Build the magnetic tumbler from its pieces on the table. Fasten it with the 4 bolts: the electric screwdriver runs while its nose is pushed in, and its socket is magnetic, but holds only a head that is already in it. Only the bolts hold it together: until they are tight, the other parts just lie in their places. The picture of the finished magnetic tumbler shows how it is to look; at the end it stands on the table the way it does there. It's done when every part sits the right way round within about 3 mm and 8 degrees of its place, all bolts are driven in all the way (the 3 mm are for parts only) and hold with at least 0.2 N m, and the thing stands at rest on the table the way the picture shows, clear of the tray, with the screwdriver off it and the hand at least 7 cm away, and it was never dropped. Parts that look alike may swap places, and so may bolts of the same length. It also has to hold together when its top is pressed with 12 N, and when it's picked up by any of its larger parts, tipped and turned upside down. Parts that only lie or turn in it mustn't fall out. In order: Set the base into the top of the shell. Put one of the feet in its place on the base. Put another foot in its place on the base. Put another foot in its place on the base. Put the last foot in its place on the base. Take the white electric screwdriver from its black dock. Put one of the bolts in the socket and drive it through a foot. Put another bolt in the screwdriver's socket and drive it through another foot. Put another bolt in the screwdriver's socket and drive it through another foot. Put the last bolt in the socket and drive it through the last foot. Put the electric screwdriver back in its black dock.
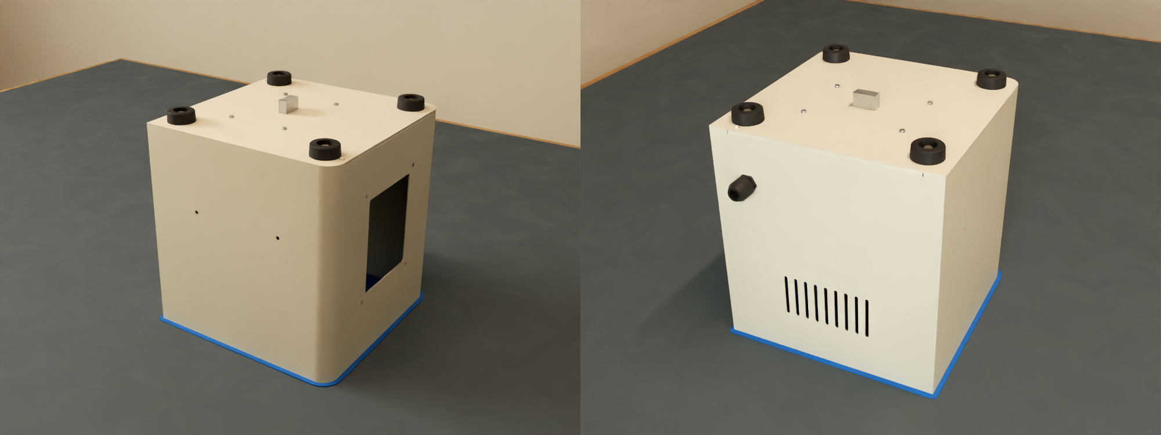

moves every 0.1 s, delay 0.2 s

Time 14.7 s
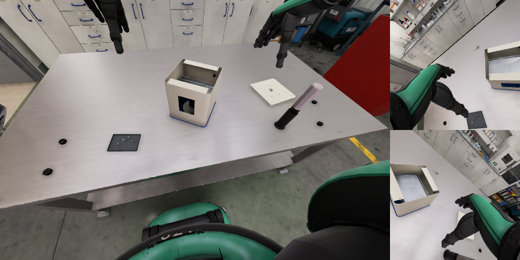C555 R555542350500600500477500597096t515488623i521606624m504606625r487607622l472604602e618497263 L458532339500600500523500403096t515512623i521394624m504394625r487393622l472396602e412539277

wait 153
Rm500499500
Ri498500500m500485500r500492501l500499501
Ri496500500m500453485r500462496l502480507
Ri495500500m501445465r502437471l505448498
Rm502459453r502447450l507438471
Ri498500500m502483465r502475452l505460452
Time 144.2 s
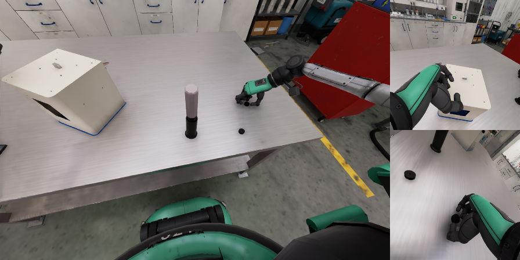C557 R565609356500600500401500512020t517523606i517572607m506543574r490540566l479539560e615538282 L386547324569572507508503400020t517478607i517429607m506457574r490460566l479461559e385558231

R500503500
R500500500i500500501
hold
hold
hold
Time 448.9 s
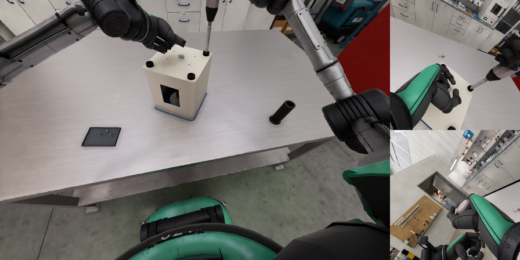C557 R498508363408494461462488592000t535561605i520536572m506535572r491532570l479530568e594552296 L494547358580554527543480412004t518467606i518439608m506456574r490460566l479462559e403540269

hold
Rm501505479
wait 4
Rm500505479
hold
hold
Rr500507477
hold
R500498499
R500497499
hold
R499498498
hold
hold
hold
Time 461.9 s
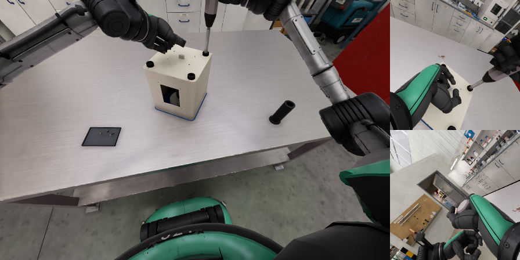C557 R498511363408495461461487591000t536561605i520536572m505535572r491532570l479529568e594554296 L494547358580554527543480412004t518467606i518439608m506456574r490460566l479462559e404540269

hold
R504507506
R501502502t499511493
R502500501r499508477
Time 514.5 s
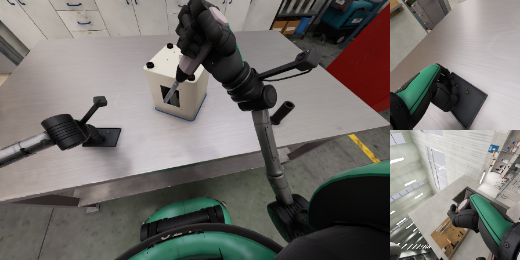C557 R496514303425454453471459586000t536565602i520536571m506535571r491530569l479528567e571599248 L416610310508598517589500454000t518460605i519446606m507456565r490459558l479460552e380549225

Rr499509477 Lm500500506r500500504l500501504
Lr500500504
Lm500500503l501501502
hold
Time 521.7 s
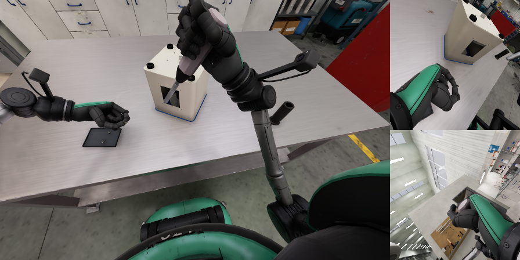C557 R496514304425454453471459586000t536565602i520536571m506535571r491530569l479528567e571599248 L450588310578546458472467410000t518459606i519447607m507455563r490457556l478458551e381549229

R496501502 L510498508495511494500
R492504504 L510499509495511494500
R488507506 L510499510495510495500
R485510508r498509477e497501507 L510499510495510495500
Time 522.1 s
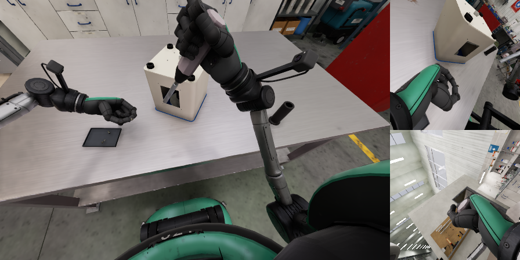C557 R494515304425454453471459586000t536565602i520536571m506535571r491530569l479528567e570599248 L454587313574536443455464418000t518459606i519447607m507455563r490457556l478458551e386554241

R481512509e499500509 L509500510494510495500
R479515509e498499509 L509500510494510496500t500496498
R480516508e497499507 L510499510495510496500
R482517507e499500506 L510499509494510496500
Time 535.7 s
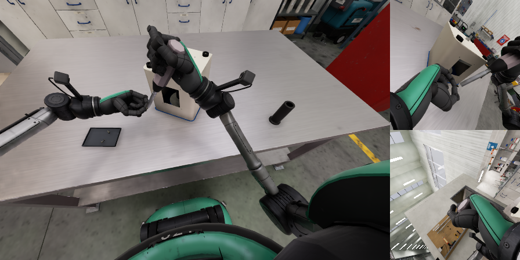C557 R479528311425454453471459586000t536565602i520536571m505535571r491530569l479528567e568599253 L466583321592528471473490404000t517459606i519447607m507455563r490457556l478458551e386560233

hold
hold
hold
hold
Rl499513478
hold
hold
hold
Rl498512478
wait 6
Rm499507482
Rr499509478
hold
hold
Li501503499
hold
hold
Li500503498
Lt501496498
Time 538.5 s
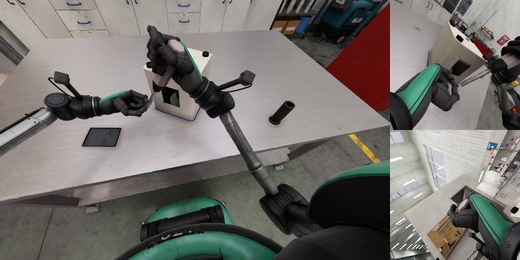C557 R479528311425454453471459586000t536565602i520536571m505535571r491530569l479528567e567599253 L466583321592527472473491404000t518459606i519446607m507455563r490457556l478458551e386560232

L502498499497499491500i501506497
L501498499498499491500
L501498499498499493500t501493496
L501498499498500495500
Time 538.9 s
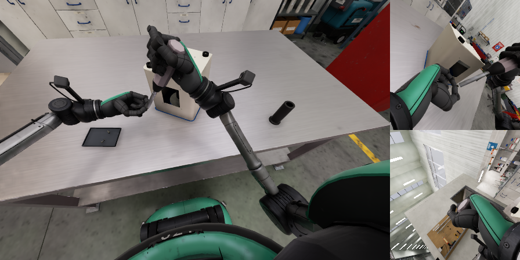C557 R479528311425454453471459586000t536565602i520536571m505535571r491530569l479528567e568599253 L467582320595515472473490404000t518459606i519447607m507455563r490457556l478458551e388563231

Rl498512478 L501498499
Rm500507483 L501498500e503504499
Ri501506481 L501498500
hold
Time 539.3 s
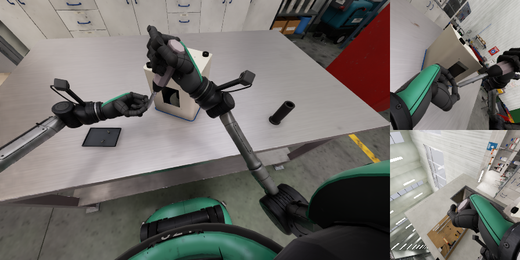C557 R479528311425454453471459586000t536565602i520536571m505535571r491530569l479528567e567599253 L467581320595510472473490404000t518459606i519447607m507455563r490457556l478458551e389565231

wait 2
Rr498509477
Rm499507483
hold
L501499499
hold
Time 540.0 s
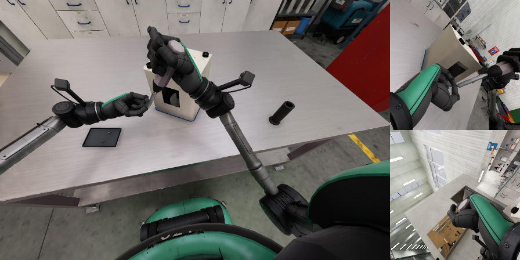C557 R479529311425454453471459586000t536565602i520536571m505535571r491530569l479528567e567599253 L467581320595510472473490404000t518459606i519447607m507455563r490457556l478458551e389566231

L501499499
L501499499
L502499499
hold
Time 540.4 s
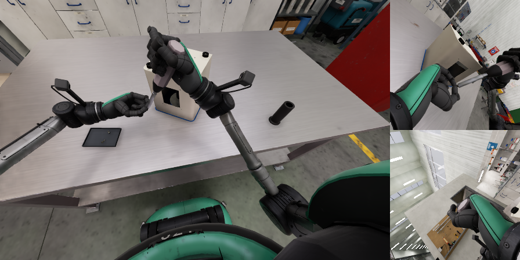C557 R479529311425454453471459586000t536565602i520536571m505535571r491530569l479528567e568599253 L468581320595510472473490404000t518459606i519447607m507455563r490457556l478458551e389566231

L502500499
L502500499501500501500
L501499500502500505500
L499497500503501509500
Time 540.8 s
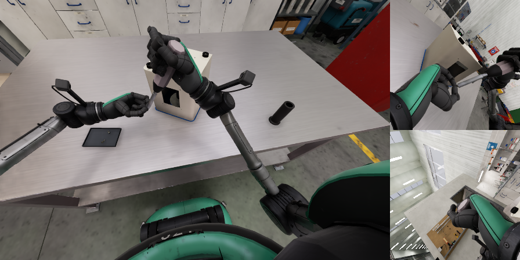C557 R479529311424455453471459586000t536565602i520536571m505535571r491530569l479528567e568599254 L468581320595510472473490404000t517459606i519447607m507455563r490457556l478458551e389566231

L498497500503501511500
L498497500504500510500
L499498500505495506500
L500498499506489502500
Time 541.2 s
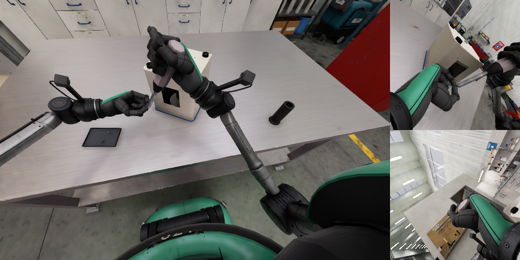C557 R479529311424455453471459586000t536565602i520536571m505535571r491530569l479528567e568599254 L468581320593525472474491404000t517459606i519447608m507455563r490457556l478458551e387561232

L500499498507487500500
L500499498508486499500
L500499498508486499500
L500500498508487499500
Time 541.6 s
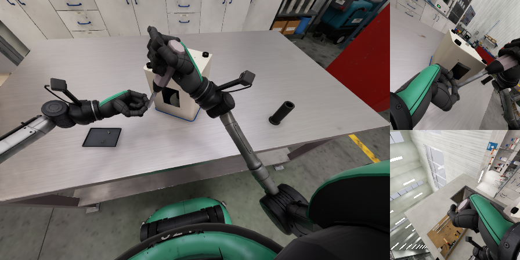C557 R479529311424455453471459586000t536565602i520536571m505535571r491530569l479528567e568599254 L468581321596528492491501400000t517459606i519447608m507455563r490457556l478458551e384560224

L501501498508487499500
L501501499507487499500
Ri500506482 L501500499507487499500
L501500499507488499500
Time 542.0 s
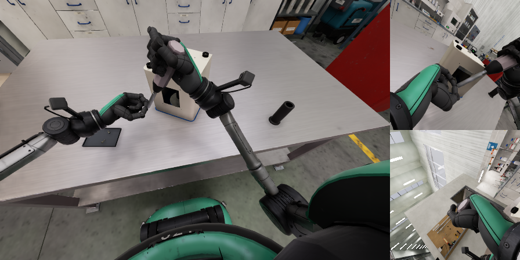C557 R479529311424454453471459586000t536565602i520536571m505535571r491530569l479528567e568599253 L468581321596527511509511401000t518459606i519447608m507455563r490457556l478458551e385562217

L501501499504492499500
Rm500507483 L501500499501498499500
L501500500497506500500
L500500501494512501500
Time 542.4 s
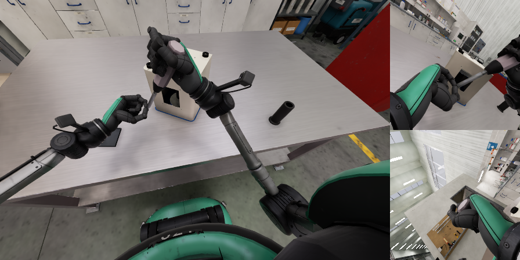C557 R479529311424454453471459586000t536565602i520536571m505535571r491530569l479528567e568599254 L468581322593525527523518404000t518459606i519447608m507455563r490457556l478458551e386566213

L500499501492513501500e492484518
Ri501506482 L500499500492513501500
Rl499513479 L499499500493513501500
L500499501493514501500e500494518
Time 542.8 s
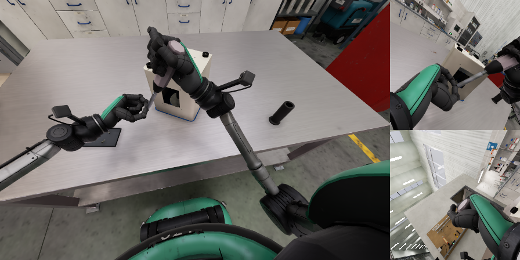C557 R479529311424455453471459586000t536565602i520536571m506535571r491530569l479528567e568599254 L468581321596527509507509401000t518459606i519447607m507455563r490457556l478458551e384561219

L500499501492514501500
L500499501492513501500
L500500501493513501500
L500499501493514501500
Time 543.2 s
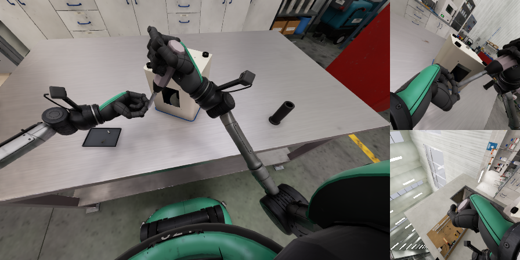C557 R479529311424455453471459586000t536565602i520536571m506535571r491530569l480528567e568599253 L468581321595528484484497401000t518459606i519447607m507455563r490457556l478458551e384559227

Rr499509478l498512478 L500499501493514502500
L501499500492513502500
L501499500492513501500
L501499500493513501500
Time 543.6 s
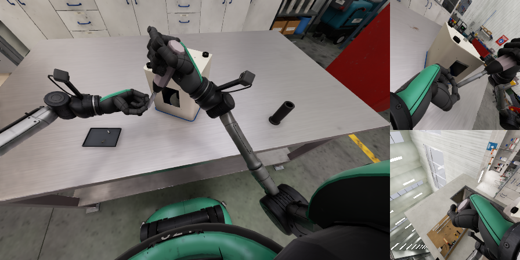C557 R479529311424454453471459586000t536565602i520536571m506535571r491530569l479528567e568599253 L468581320590526465467487406000t518459606i519447607m507455563r490457556l478458551e387560236

Rm499507483 L500500501493513501500
L500500501493514501500
Rl498512479 L501500501493514501500
L501499501493513501500
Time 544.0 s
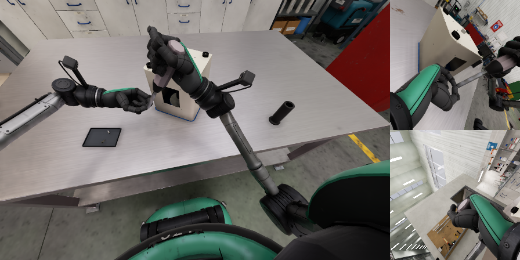C557 R479529311425454453471459586000t536565602i520536571m505535571r491530569l479528567e567599253 L467581320581522445450476417000t518459606i519447607m507455563r490457556l478458551e393560247

L501499501493513501500
L502500500493512501500
L501499500496507501500
hold
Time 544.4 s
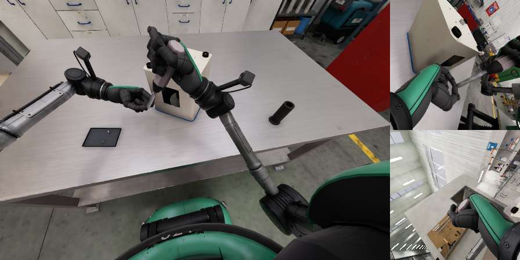C557 R479529311425454453471459586000t536565602i520536571m505535571r491530569l479528567e567599253 L467581319566515427434466433000t518459606i519447608m507455563r490457556l478458551e400560257

L500499499500501500500
hold
hold
hold
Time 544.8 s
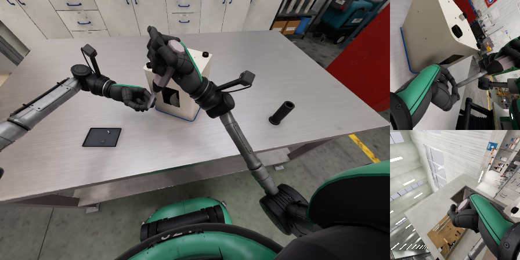C557 R479528311425454453471459586000t536565602i520536571m505535571r491530569l479528567e568599253 L467580319565514425432465435000t518459606i519447608m507455563r490457556l478458551e401560258

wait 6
Rm500507483r498509478
hold
L500500500
L499501500
hold
L499501499
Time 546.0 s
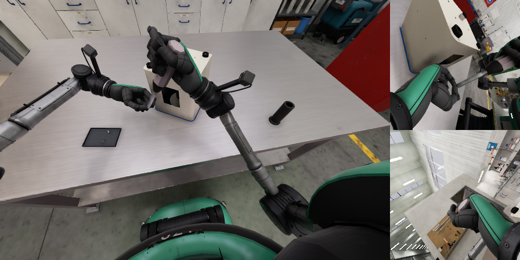C557 R479529311425454453471459586000t536565602i520536571m506535571r491530569l479528567e567599253 L467581320565514425432466435000t518459606i519447608m507455563r490457556l478458551e401560258

hold
hold
hold
hold
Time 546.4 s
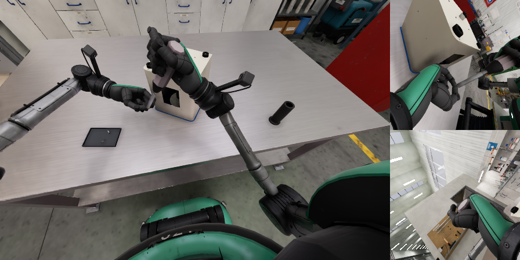C557 R479529311425454453471459586000t536565602i520536571m505535571r491530569l479528567e567599253 L467581319565514425432465435000t518459606i519447608m507455563r490457556l478458551e401560258

Rm499507483
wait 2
Lt500494497i501505498
Rl499513478 Lt500495497i501504498e498497501
Lt500496497
L500500500i500503498
hold
Rl498512478 L500501500t500496498m500500501r500500501l500500501
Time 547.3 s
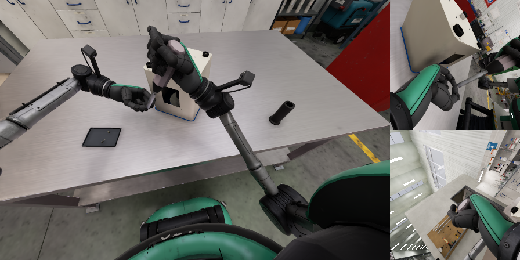C557 R479528311425454453471459586000t536565602i520536571m505535571r491530569l479528567e567599253 L467581319565514425432465435000t518459606i519447608m507455563r490457556l478458551e400559258

Lt500497498r500501501
L499502500i500502499l501501501
L498503499m500500501
Rm500507483 L498504499r500500501
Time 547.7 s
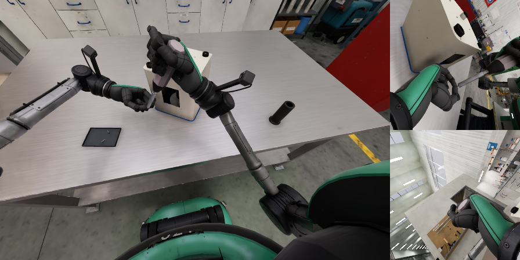C557 R479528311425454453471459586000t536565602i520536571m505535571r491530569l479528567e567599253 L466581320565514425432465435000t518459606i519447608m507455564r490458557l478458552e400559258

L498503500m500501501l500500501
L499502500
L499502500t500498500m500500501
hold
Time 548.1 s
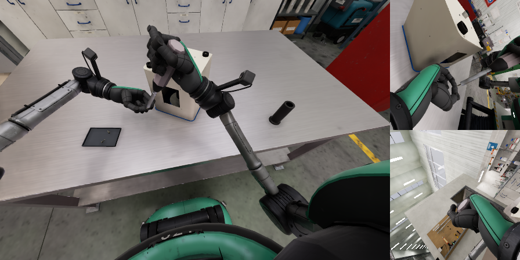C557 R479528311425454453471459586000t536565602i520536571m506535571r491530569l479528567e567599253 L466583319565514425432465435000t518458605i519447607m507456565r490458558l478459553e401559258

L500499499
Rr499509478 Lt500498499i500503499
hold
hold
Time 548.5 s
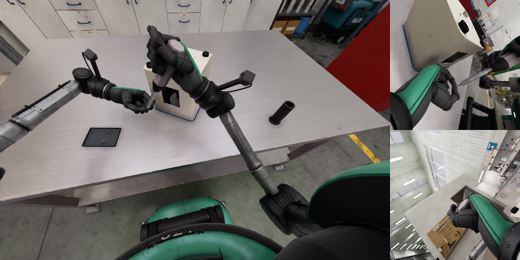C557 R479528311425454453471459586000t536565602i520536571m506535571r491530569l479528567e568599253 L465583319565514425432465435000t518458606i519447608m507456565r490458558l478459553e401559258

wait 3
Rl498512479 L501498500
Rm499507483 L502495500
L502496500
L500499500
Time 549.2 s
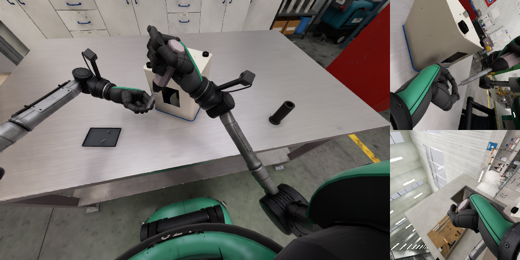C557 R479528311425454453471459586000t536565602i520536571m506535571r491530569l479528567e568599253 L466583319565514425432465435000t517458606i519447608m507456565r490458558l478459553e401559258

L499502500
L498503500
L499503500i501503498
hold
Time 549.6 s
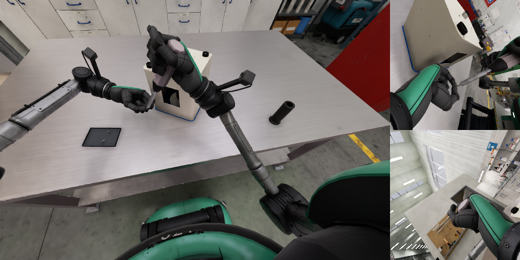C557 R479528311425454453471459586000t536565602i520536571m505535571r491530569l479528567e567599253 L465583320565514425432465435000t517458606i519447608m507456565r490458558l478459553e401559258

hold
hold
hold
hold
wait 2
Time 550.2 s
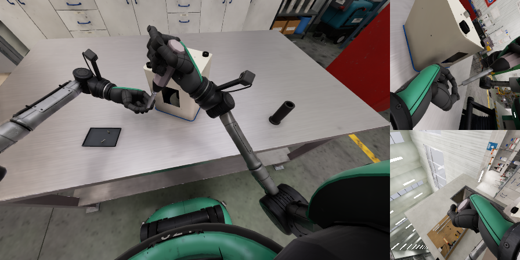C557 R479528311425454453471459586000t536565602i520536571m505535571r491530569l479528567e568599253 L465584320565514425432465435000t517458606i519447608m507456566r490458558l478459553e401560258

hold
hold
Rm500507483
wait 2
Rr498509478
hold
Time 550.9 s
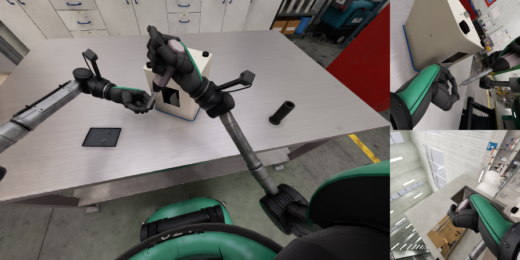C557 R479528311425454453471459586000t536565602i520536571m506535571r491530569l479528567e568599253 L465584320565514425432465435000t517458606i519447608m507456566r490458558l478459553e401560258

hold
hold
hold
Rl499513478
hold
Rm499507483
hold
Rl498512478
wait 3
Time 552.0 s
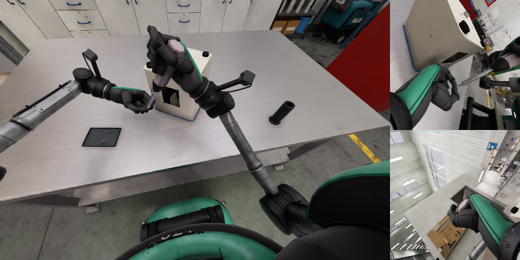C557 R479528311425454453471459586000t536565602i520536571m505535571r491530569l479528567e568599253 L465584320565514425432465435000t517458606i519447608m507456566r490458558l478459553e401560258

hold
hold
hold
hold
Ri501506481
hold
Rm500507483
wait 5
Rr499509478
hold
Rl498512479
hold
hold
hold
Rm499507483
hold
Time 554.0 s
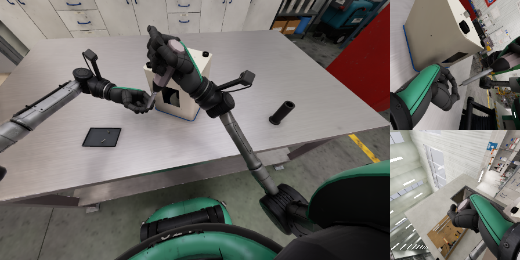C557 R479528311425454453471459586000t536565602i520536571m506535571r491530569l479528567e568599253 L465584320565514425432465435000t517458606i520447608m507456566r490458558l478459553e401560258

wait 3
Ri501506482
R500498499 Lm500500501r500500501
R500495499 Lt501500499i500500499m499501502r500500502l501500501
R501489500501500499500 Lt500505500i499495500m499501505r500502503l501501504
R501480501500500497500 L499499500t500508501i499492500m500501507r500501503l500500504
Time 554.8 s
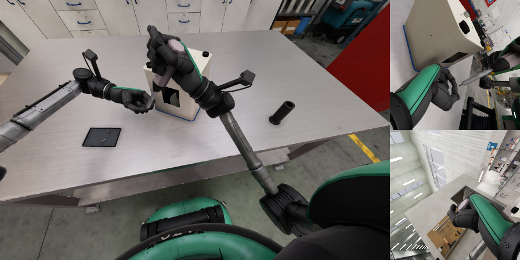C557 R479528311425454453471459586000t536565602i520536571m505535571r491530569l479528567e568599254 L465584320565514425432465435000t517458606i520447608m507456567r490458559l478459553e401560258

R502471502500501495500 L498498501500499500500m500500506r500503504l500501505
R505461505500501493500 L495494501500496501500i499496500m500500502l500501503
R508455509499501492500 L491489499500493502500m500500501r500501503
R510451515499502491500e552441557 L488482495499488503500m500500501
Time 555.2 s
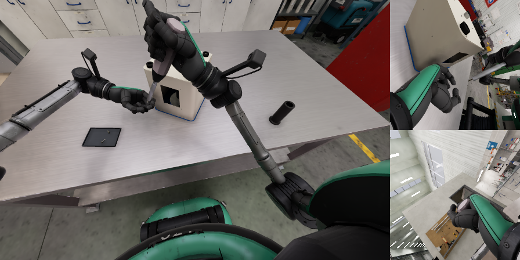C557 R480516312422459453469461587000t536565602i520536571m505535571r491530569l479528567e576593266 L464583320566515427434465433003t517466607i518440608m506457573r490461564l478460559e400559257

R510451520499502490500 L486475492498482503500r500499501
R507454526499502489500r498509478 L485468492498477504500r500499501
R501459530499502489500 L485465494498474505500
R489470535499503490500m500507483 L485465500498473506500
